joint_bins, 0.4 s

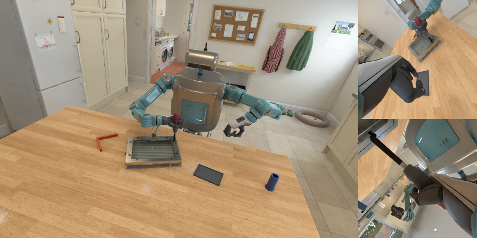R joints 64 32 -48 91 -37 70 17, 492 -1 953, 25 97 2, -97 25 6, 0, tips 35 63 103, 20 36 69, 5 35 69. L joints 98 64 -64 100 111 -79 -34, 522 271 958, 0 1 -100, -34 94 1, 4, tips 18 -33 106, 18 -61 108, 7 -43 74. Torso joints 170. Base. Camera 1406 153 1501, -86 -18 -48, -26 96 10

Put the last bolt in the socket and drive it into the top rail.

128 128 127 128 127 128 128 0 128 128 128 128 128 128 128 128 128 128 128 128 129 128 128 128 12 128 128 128 128 128 128 128 128 128 128 128 128 128
